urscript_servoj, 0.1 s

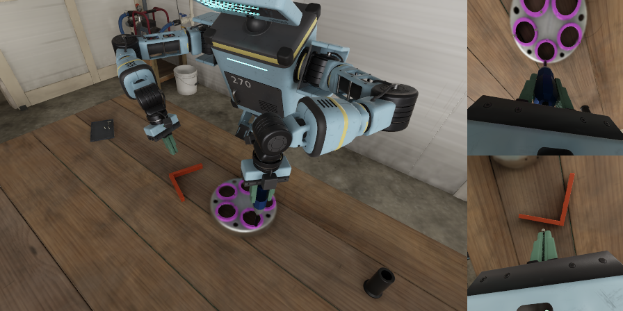R joints 117 38 -97 104 -83 66 -21, 488 -94 103, -3 33 -94, 99 -8 -6, 2. L joints 134 48 -105 93 -81 85 -92, 548 294 181, 0 0 -100, -71 71 0, 33. Torso joints 383. Base. Camera 962 460 713, -63 -39 -67, -56 83 4
servoj([2.0457, 0.6574, -1.6991, 1.8222, -1.4478, 1.1443, -0.3636]) # right
rq_move(251) # right
servoj([2.3327, 0.8461, -1.8357, 1.6307, -1.4084, 1.4920, -1.6016]) # left
rq_move(178) # left
set_torso([0.383])
set_base([0.000, 0.000, 0.0000])

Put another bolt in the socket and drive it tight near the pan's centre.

servoj([2.0330, 0.5838, -1.6795, 1.8105, -1.4775, 1.0797, -0.3517]) # right
rq_move(255) # right
servoj([2.3156, 0.8499, -1.8068, 1.6307, -1.4181, 1.5059, -1.6006]) # left
rq_move(255) # left
set_torso([0.381])
